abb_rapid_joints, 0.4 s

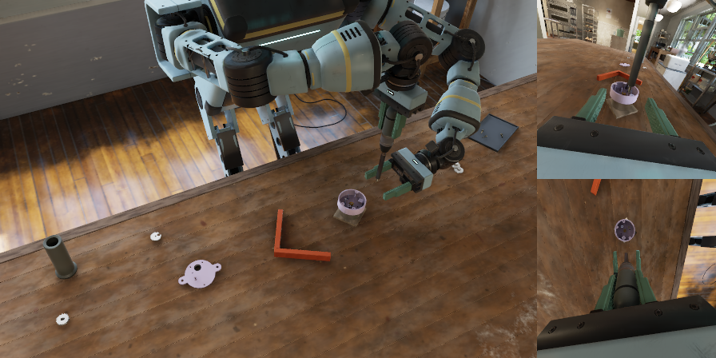R joints 132 -3 -84 72 100 -98 -24, 495 84 1019, 0 1 -100, -98 -17 0, 30. L joints 94 48 -96 90 -2 45 -119, 496 91 834, 0 -99 -11, -100 0 0, 69. Torso joints 372. Base. Camera 1136 -538 1727, -62 31 -72, 44 90 1
T_ROB_R: MoveAbsJ [131.6,-3.1,-84.0,71.6,99.9,-98.2,-23.8], vmax, fine, tool0;
T_ROB_R: g_MoveTo 30.4;
T_ROB_L: MoveAbsJ [93.6,48.2,-96.1,90.2,-1.6,45.2,-119.3], vmax, fine, tool0;
T_ROB_L: g_MoveTo 68.6;
Set_torso [372.4];
Set_base [0.0,0.0,0.0];

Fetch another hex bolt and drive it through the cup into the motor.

T_ROB_R: MoveAbsJ [130.5,2.4,-83.9,76.6,99.2,-98.3,-24.4], vmax, fine, tool0;
T_ROB_R: g_MoveTo 0.0;
T_ROB_L: MoveAbsJ [102.5,44.6,-106.5,92.9,-8.9,34.2,-111.2], vmax, fine, tool0;
T_ROB_L: g_MoveTo 83.7;
